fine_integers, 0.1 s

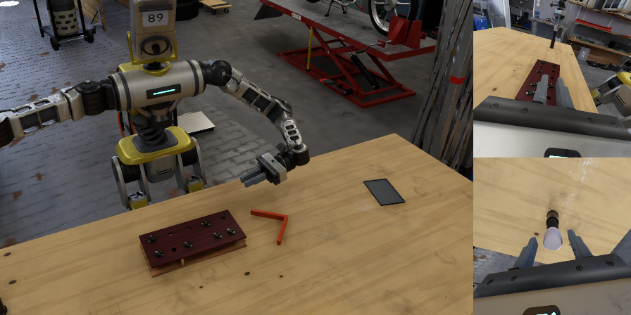R 399 -625 960, 2 2 -100, 50 -87 -1, 60. L 400 151 943, 0 -98 -19, -100 0 1, 17. Base. Camera 1406 -425 1794, -74 40 -55, 47 88 0
39874,-62503,95955,-30243,-8071,-347,5999,39996,15059,94318,13547,-13414,11084,1712,0,0,0

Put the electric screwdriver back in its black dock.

39957,-62445,99555,-30238,-8071,-323,5999,39950,15062,94373,13546,-13420,11094,1712,-23,-1,0
